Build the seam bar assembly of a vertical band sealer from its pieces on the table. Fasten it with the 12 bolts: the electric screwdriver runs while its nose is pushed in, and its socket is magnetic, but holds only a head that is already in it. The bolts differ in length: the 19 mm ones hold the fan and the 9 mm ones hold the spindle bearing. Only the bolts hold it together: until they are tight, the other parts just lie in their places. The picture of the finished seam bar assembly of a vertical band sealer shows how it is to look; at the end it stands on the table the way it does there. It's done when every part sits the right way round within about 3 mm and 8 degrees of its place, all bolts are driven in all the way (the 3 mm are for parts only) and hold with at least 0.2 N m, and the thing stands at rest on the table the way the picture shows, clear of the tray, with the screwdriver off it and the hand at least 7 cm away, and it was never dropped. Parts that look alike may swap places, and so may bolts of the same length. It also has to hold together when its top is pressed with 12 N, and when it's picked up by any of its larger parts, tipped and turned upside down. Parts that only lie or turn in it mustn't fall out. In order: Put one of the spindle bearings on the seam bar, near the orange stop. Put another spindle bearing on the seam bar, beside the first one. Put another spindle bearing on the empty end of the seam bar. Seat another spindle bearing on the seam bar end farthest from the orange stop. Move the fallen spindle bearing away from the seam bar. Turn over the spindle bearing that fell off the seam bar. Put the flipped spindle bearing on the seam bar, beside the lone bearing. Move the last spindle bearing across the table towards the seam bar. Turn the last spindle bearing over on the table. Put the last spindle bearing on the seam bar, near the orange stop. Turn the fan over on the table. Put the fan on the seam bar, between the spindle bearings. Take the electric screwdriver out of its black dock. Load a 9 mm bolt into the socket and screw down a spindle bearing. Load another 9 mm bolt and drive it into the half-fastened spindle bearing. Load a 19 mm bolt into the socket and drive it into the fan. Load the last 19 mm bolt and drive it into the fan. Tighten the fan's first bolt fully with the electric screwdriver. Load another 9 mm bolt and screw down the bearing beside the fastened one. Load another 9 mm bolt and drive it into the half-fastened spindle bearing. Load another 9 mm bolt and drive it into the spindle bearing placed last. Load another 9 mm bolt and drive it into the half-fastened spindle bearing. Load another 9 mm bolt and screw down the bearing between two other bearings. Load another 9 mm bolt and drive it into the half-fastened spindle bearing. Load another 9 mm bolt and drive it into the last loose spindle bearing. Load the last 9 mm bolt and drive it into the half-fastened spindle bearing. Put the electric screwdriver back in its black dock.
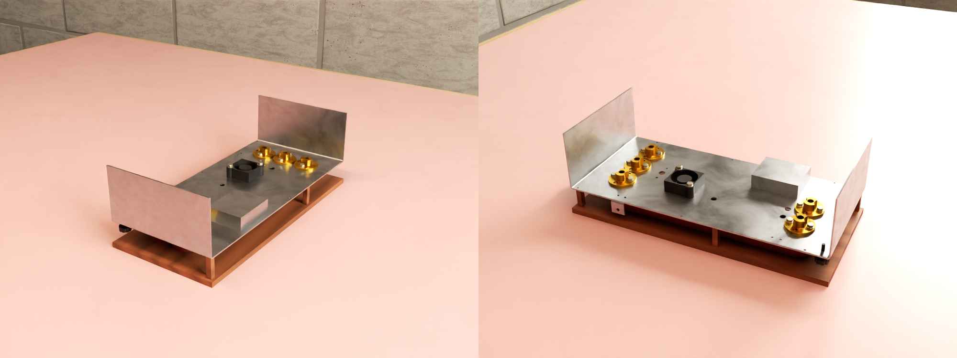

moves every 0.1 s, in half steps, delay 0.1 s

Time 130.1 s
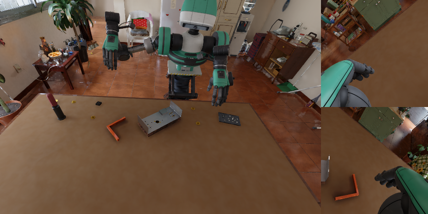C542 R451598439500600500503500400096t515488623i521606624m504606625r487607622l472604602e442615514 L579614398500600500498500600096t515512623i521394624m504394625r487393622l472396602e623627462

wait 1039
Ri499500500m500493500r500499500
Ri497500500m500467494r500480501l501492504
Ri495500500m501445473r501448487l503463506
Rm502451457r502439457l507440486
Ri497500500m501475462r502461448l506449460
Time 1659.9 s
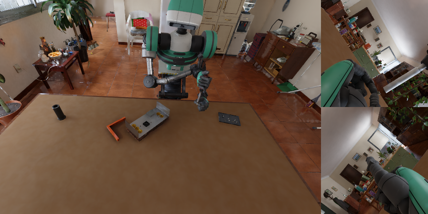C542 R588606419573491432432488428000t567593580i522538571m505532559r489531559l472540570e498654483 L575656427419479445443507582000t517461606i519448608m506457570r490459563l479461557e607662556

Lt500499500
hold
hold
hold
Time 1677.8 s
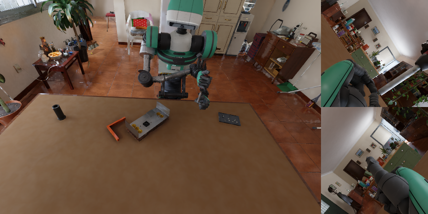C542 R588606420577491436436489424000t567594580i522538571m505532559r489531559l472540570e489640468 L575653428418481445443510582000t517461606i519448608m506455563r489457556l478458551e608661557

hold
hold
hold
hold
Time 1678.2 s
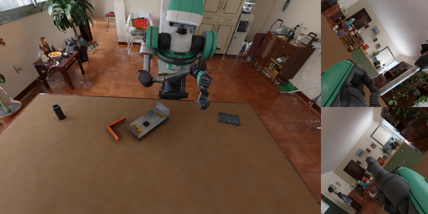C542 R589606420577491436436489424000t567594580i522538571m505532559r489531559l472540570e489640468 L575653427418481445443510582000t517461606i519448608m506455563r489457556l478458551e608662556

hold
hold
Lt501497498i501504497m500500501
L500498500t501498499i501503498m500500502r500501501l501501501
Lm500501503r500501502l501501502
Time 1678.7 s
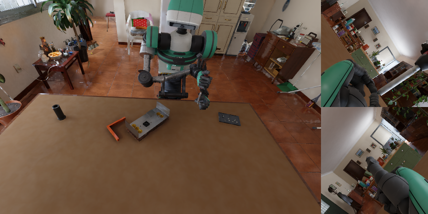C542 R589606420577491436436489424000t567594580i522538571m505532559r489531559l472540570e489640468 L575653427418481445443510582000t517461606i519448608m506455563r489457556l478458551e608662556

L501496503m500501503r500501503l501501502
Lt500498499i500502499m500501503r500501503l500501502
L502496501m500500503r500501503l500501502
Lt500499499
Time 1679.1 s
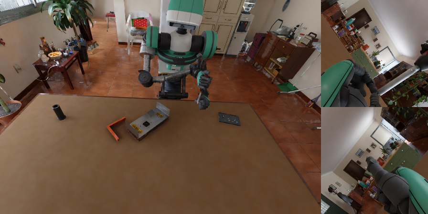C542 R589606420577491436436489424000t567594580i522538571m505532559r489531559l472540570e489640468 L576653428418481445443510582000t517461607i520449608m506456566r490459559l479460553e608661557

Lm500500502r500500502l501500502
L500502500i500501499
L500506500t501498499m500500502e500500500
L500510500r500500501
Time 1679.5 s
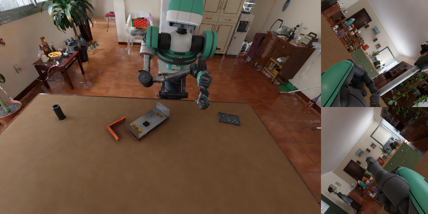C542 R589606420577491436436489424000t567594580i522538571m505532559r489531559l472540570e489640468 L576653427418480446443510582000t517462607i519449608m506457569r490459562l479460556e608661556

L502510501
L502508501
L500506500l500500501
R500498500501498503500 L500504500
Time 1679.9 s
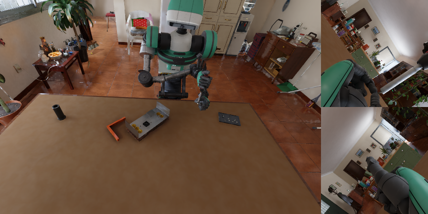C542 R589606420577491436436489424000t567594580i522538571m505532559r489531559l472540570e489640468 L576654427418480446443510582000t518462607i519448608m506457570r490459562l479460556e608662556

hold
hold
hold
hold
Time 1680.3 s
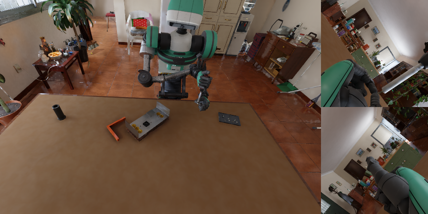C542 R589606419577491437436489424000t567594580i522538571m505532559r489531559l472540570e489640468 L576655427418481445443510582000t518462607i519448608m506457570r490459563l479460557e607662556

hold
R499498502
hold
hold
hold
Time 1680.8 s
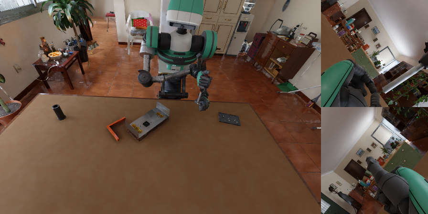C542 R589606420577491437436488424000t567594580i522538571m505532559r489531559l472540570e489640468 L576655427418481445443510582000t518462607i519448608m506457570r490459563l479460557e607662556

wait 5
Lt499498499
Li500501500
hold
Lt500498499
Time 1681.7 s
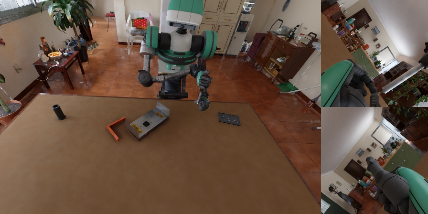C542 R589606420577491437436488424000t567594580i522538571m505532559r489531559l472540570e489640468 L576655427418481445443510582000t517461607i519448608m506457570r490459563l479460557e607662556

hold
hold
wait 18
Lt501499499
hold
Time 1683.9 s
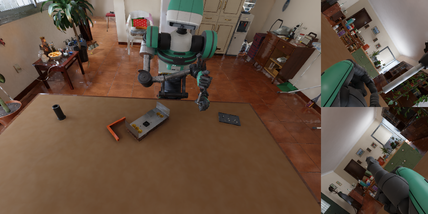C542 R589606420577491437436488424000t567594580i522538571m505532559r489531559l472540570e489640468 L576655427418481445443510582000t517461606i519448608m506457570r490459563l479460557e607662556

hold
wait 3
Li500502499
hold
hold
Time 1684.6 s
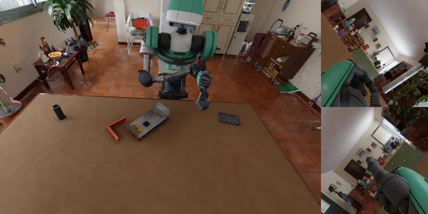C542 R589606420577491437436488424000t567594580i522538571m505532559r489531559l472540570e489640468 L576655427418481445443510582000t518461606i519448608m506457570r490459563l479460557e607662556

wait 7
Li500501499
Lt500499500
Lt500501500i500499500
Lt500502500
Lt500503500i500498501
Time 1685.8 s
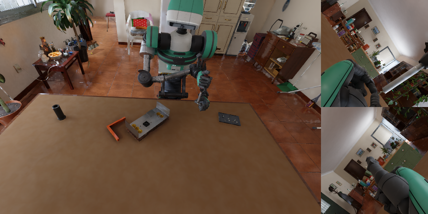C542 R589606420577491437436488424000t567594580i522538571m505532559r489531559l472540570e489640468 L576655427418481445443510582000t518462607i519448608m506457570r490459563l479460557e607662556

Lt500503500i499496500
Lt500503500i499493500m500500501r500500501l500500501
Lt500501500m500500502r500500502
Li500497500m500500502l500500501
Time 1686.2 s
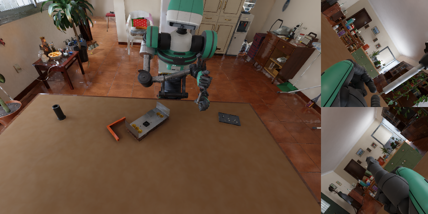C542 R589606420577492437436488424000t567594580i522538571m505532559r489531559l472540570e489640468 L576655427418481445443510582000t518465606i518443608m506456571r490459563l479460557e607662556

Lm500500502r500500502l500500501
Lm500500502
R500494500 Lr500501501l500501501
R502490501
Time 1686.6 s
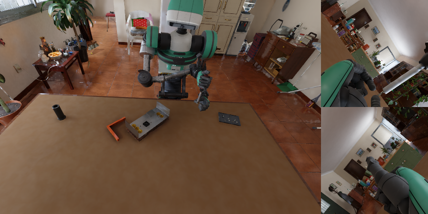C542 R589606420577492437436488424000t567594580i522538571m505532559r489531559l472540570e489640468 L576655427418481445443510582002t518465606i518440608m506457573r490459565l478460559e607662556

R501484503
R501482503
R500480500 Ll501500500
R495482497 L497500501500502500500
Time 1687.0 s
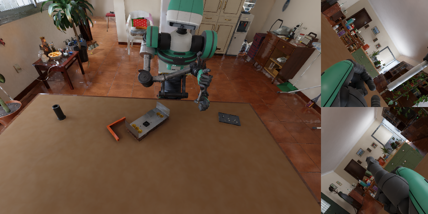C542 R589603420577492437436488424000t567594580i522538571m505532559r489531559l472540570e489639468 L576655427418481445443510582002t518465606i518440608m506457574r490460566l478461559e607662556

R472490491 L484506494497514501500
R443498484500498500500e438496502 L470510487496528502500
R418506475500494500500 L461512479495538504500
R405508470500492500500 L459512478495540504500e545514429
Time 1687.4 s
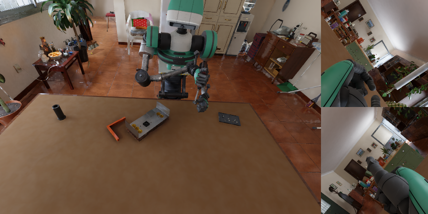C542 R582602418578491438437488423000t567594580i522538571m505532559r489531559l472540570e484639468 L572656426413479456454511588002t518465606i518440608m506457574r490460566l479461559e611663552

R400510470502492501500 L458514480497540501500
R398510469500492500500e386476535 L454512482498540496500
R398512469500492500500 L456512480500540493500
R397516467499492502500 L455512477502540489500
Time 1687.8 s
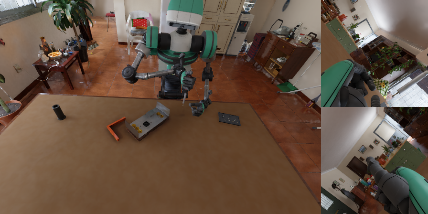C542 R562604411581491442441489420000t567594580i522538571m505532559r489531558l472540570e462636473 L562659423404478483480513597002t518465606i518440608m506457574r490460566l479461559e620665538

R398522469501492503500 L455512477503538485500
R400528467502492501500 L452512478503536481500
R403532469500492500500e424462560 L451512480505532477500
R405534470500494500500 L449510478506528473500
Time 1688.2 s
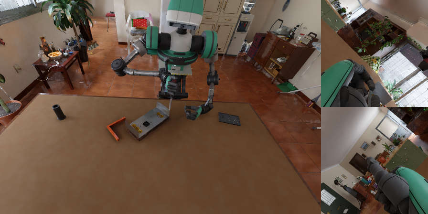C542 R542609404584492447446489416000t567594580i522538571m505532559r489531558l472540570e442630484 L553662419401487508507512599002t518465606i518440608m506457574r490460566l479461559e628663520

R403534472499494502500 L448508480505526470500
R403536469501494503500r500501497 L448508480508524467500
R412538473502492501500 L448508480507516464500
R426536477502494501500 L447508479505510460500
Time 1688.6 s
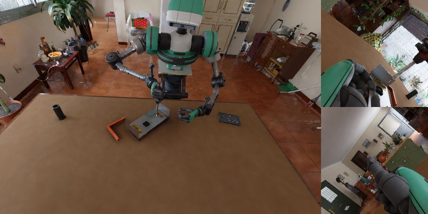C542 R523617398587492451450488414000t567594580i522538571m505532559r489531558l472540570e431623495 L542665416404506526526503596002t518465606i518440608m506457574r490460566l479461559e632657503

R453538488500496500500r500502496 L447510482503506459500
R476536496 L449510483503502459500e513438422
R494536501 L451510484500494460500
R500528500 L451510484498488460500
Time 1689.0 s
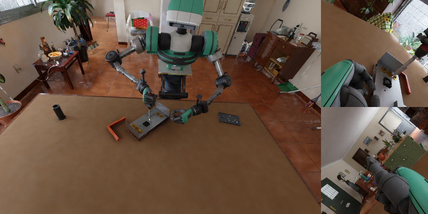C542 R514624396588491453452488413000t567594580i522538570m505532559r489531558l472540570e428624501 L532668412410531530529492595002t518465606i518440608m506457574r490460566l479461559e635647488

R502520501 L448510487495486463500
R500510500 L448508487493484464500
R498504499 L452512490489480466500
R498502499 L458516491486474471500
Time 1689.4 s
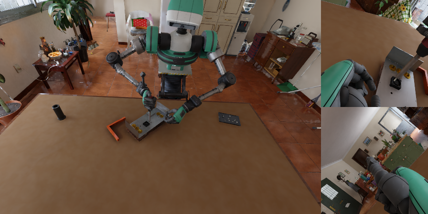C542 R514628396588491453452488413000t567594580i522538570m505532559r489531558l472540570e429626502 L523671409417552522519490598002t518465606i518440608m506457574r490460566l479461559e633636476

R499502502 L472528498484472473500
L487532501485474476500
L497524501489482483500
R500498500
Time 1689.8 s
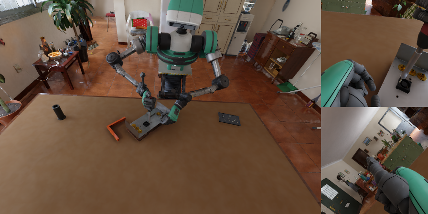C542 R514629396588491453452489413000t567594580i522538570m505532559r489531558l472540570e429626502 L518677407428569501500498600002t518465606i518440608m506457574r490460566l479461559e625643478

hold
hold
hold
hold
hold
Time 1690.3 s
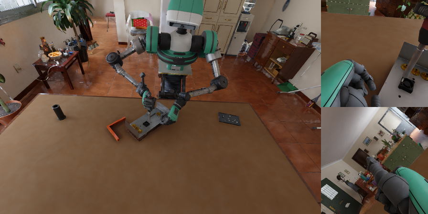C542 R514629396588491453452489413000t567594580i522538570m505532559r489531558l472540570e429626502 L518678407429570499498499600002t518465606i518440608m506457574r490460566l479461559e623645479

hold
hold
hold
hold
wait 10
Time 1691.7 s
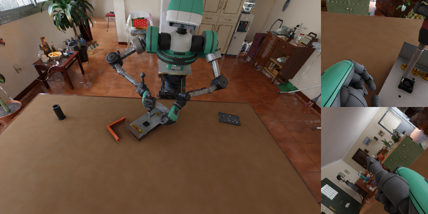C542 R514629396588491453452489413000t567594580i522538570m505532559r489531558l472540570e429626502 L518678407429570499498499600002t518465606i518440608m506457574r490460566l479461559e623645479

hold
hold
hold
hold
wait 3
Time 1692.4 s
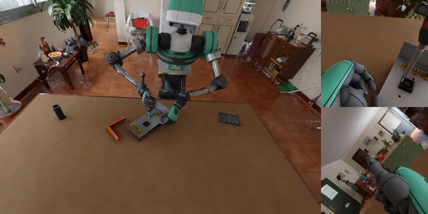C542 R514629396588491453452489413000t567594580i522538570m505532559r489531558l472540570e429626502 L518678407429570499498499600002t518465606i518440608m506457574r490460566l479461559e623645479

hold
hold
hold
hold
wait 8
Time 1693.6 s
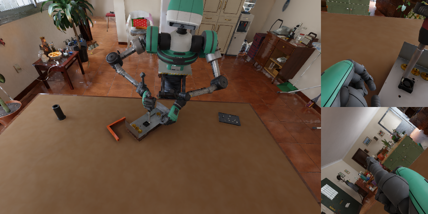C542 R514629396588491453452489413000t567594580i522538570m505532559r489531558l472540570e429626502 L518678407429570499498499600002t518465606i518440608m506457574r490460566l479461559e623645479

hold
hold
hold
hold
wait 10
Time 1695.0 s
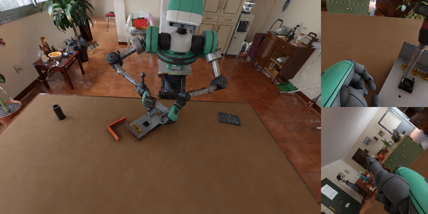C542 R514629396588491453452489413000t567594580i522538570m505532559r489531558l472540570e429626502 L518678407429570499498499600002t518465606i518440608m506457574r490460566l479461559e623645479

hold
hold
hold
hold
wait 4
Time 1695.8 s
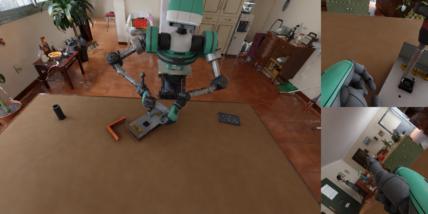C542 R514629396588491453452489413000t567594580i522538570m505532559r489531558l472540570e429626502 L518678407429570499498499600002t518465606i518440608m506457574r490460566l479461559e623645479

hold
hold
hold
hold
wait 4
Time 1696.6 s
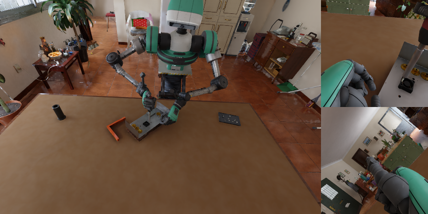C542 R514629396588491453452489413000t567594580i522538570m505532559r489531558l472540570e429626502 L518678407429570499498499600002t518465606i518440608m506457574r490460566l479461559e623645479

hold
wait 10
R501500503
R499500504
hold
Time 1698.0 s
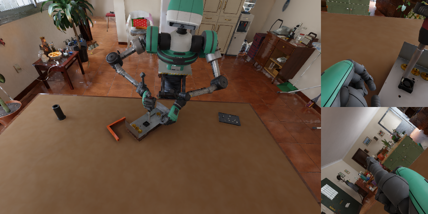C542 R514629396588491453452489413000t567594580i522538570m505532559r489531558l472540570e429626502 L518678407429570499498499600002t518465606i518440608m506457574r490460566l479461559e623645479

R499500502
hold
hold
hold
